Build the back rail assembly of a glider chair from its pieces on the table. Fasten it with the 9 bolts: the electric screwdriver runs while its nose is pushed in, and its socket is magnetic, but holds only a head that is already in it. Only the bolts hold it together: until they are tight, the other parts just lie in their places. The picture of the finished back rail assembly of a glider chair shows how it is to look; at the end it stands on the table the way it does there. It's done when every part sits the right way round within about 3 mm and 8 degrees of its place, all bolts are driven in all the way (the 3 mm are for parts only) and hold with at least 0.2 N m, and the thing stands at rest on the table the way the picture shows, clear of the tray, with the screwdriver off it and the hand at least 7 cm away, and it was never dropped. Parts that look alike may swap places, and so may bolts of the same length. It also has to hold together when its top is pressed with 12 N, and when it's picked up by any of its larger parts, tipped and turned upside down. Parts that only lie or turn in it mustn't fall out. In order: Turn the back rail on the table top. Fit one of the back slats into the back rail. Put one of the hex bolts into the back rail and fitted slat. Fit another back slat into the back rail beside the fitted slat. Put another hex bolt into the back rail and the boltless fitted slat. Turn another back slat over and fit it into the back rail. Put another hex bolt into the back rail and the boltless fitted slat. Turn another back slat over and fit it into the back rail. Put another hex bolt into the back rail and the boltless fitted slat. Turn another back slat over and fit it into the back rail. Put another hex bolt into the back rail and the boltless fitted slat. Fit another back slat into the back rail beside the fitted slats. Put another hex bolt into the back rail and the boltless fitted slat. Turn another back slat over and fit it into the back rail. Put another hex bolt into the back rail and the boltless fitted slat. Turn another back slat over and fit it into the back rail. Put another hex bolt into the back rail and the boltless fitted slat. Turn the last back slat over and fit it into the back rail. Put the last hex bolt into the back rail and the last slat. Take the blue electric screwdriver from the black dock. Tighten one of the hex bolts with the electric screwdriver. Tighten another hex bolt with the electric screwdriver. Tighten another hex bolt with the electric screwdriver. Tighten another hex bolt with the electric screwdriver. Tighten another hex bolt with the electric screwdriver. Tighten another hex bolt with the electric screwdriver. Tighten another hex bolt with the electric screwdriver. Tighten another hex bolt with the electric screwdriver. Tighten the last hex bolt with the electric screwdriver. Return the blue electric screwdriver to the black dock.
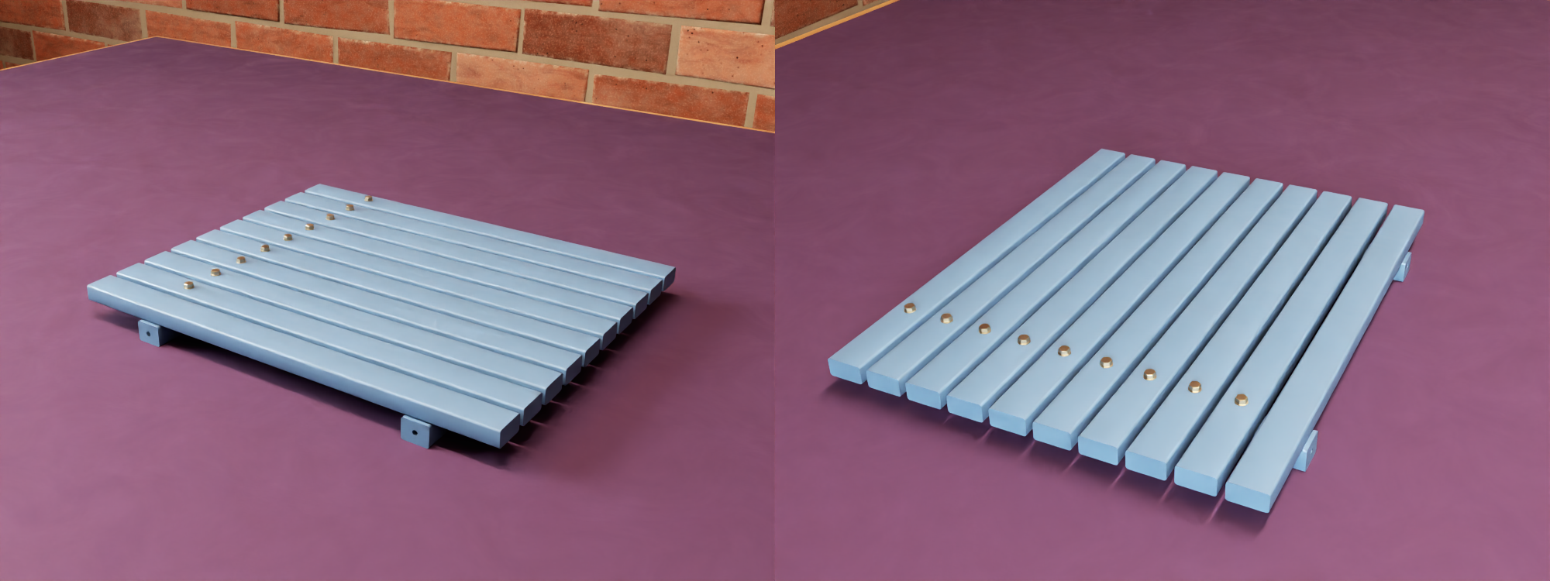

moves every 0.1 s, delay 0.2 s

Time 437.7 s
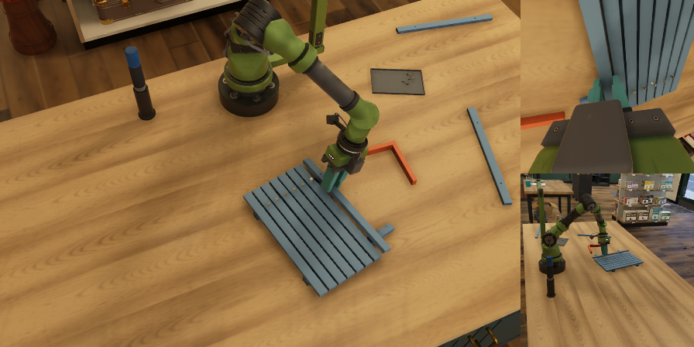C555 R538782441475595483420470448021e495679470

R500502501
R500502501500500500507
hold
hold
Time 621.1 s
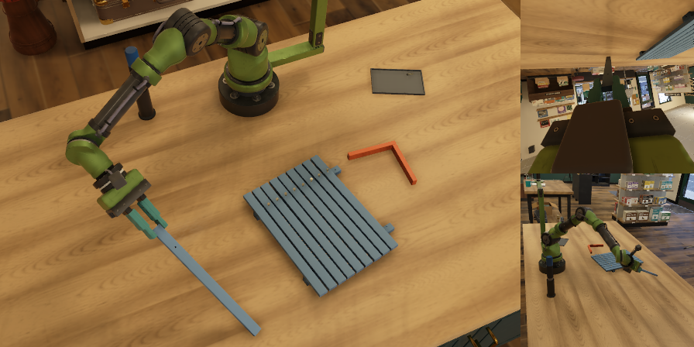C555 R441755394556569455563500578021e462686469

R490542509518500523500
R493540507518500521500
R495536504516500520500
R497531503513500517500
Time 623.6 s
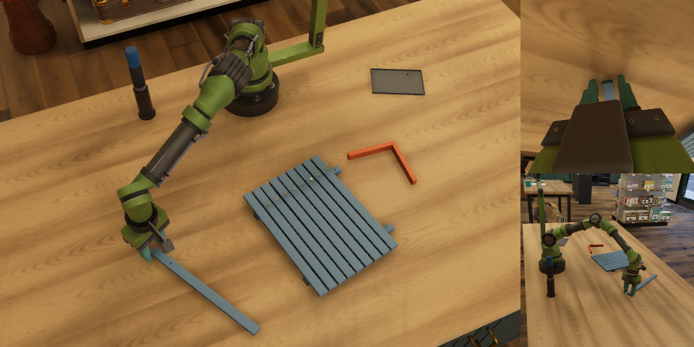C555 R434785400500600499560500580038e481698456

R502491498500473500500
R503493498500469500500
R503496498500467500500
R502497499500467500500
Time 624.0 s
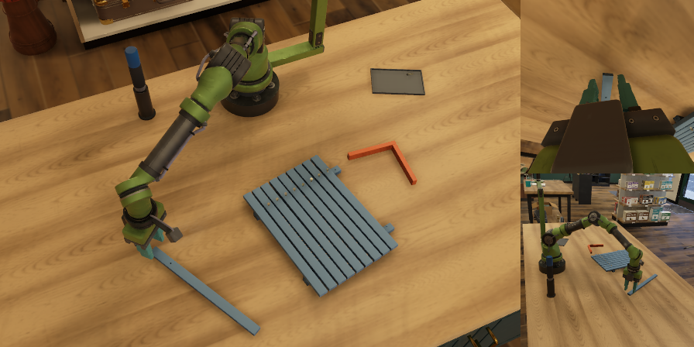C555 R435781400500600499529500596038e479695458

R502498499501467500500
R502498498500467500500
R503498497500467500500
R503499498500466500500
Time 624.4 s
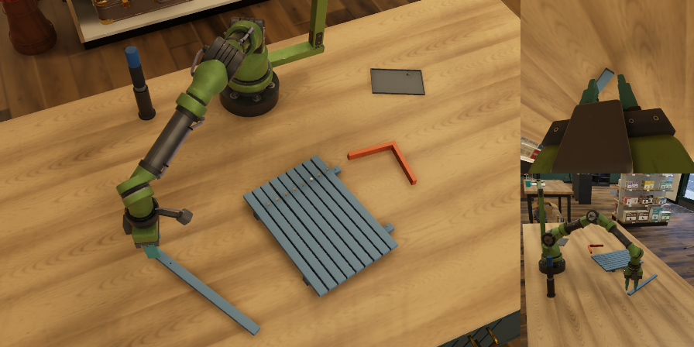C555 R436779399500600500478500597038e476693459

R503500498500466500500
R503499498500467500500
R502499498500467500500
R502500498500467500500
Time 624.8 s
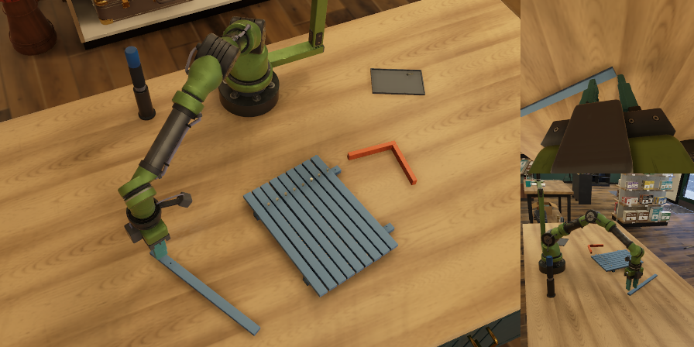C555 R437779398500600500432500573038e474692460

R502500498500467500500
R503500497500466500500
R503501498500466500500
R503501498500467500500
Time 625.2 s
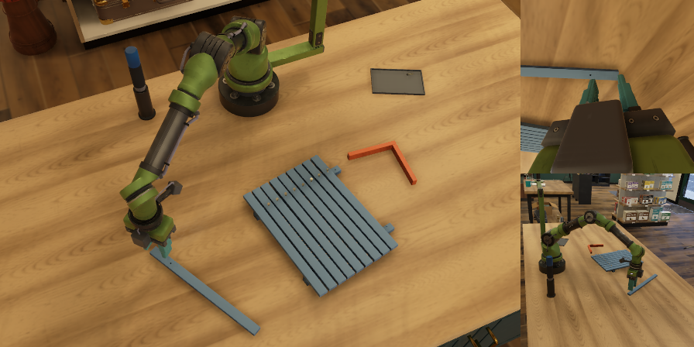C555 R438779397500600500405500530038e471692461

R502501498500467500500
R502501498500467500500
R503502498500467500500
R502502498500466500500
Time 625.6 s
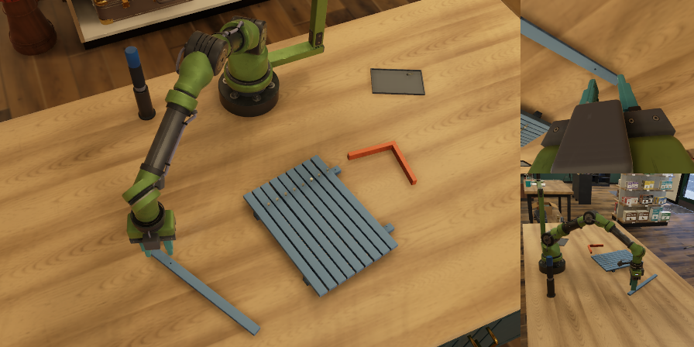C555 R439779396500600500402500479038e468692462

R502501498500468500500
R502501499500473500500
R502501499500480500500
R501501499500486500500
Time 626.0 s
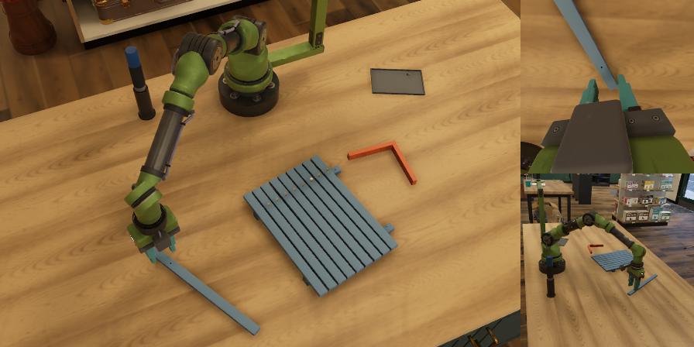C555 R440780395500600500424500435038e466693463

R500500500500493500500
R500500500500498500500
hold
hold
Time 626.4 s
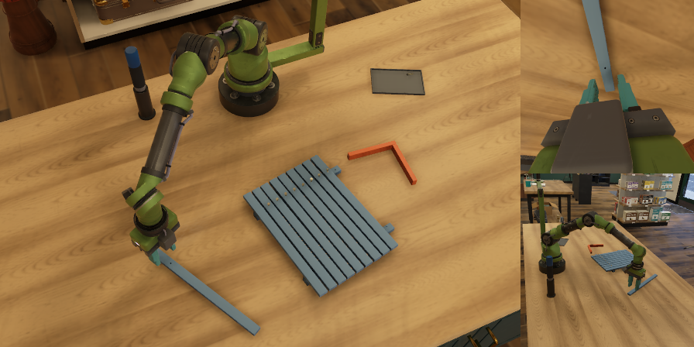C555 R441780395500600500437500422038e465693463

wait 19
R503501498
R508503494
R514505489
R520507484
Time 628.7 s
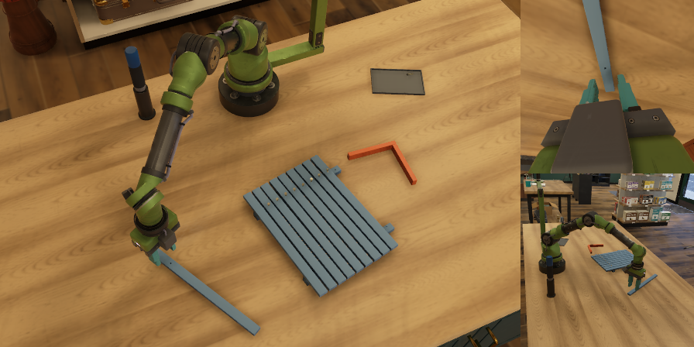C555 R442780394500600500437500422038e466694462

R521508483
R518510485
R513510489
R506509494
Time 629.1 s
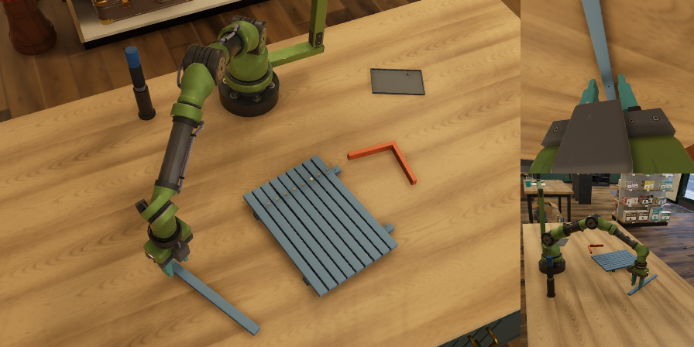C555 R450784388500600500437500422038e470699457

R501506498
R500503500
hold
hold
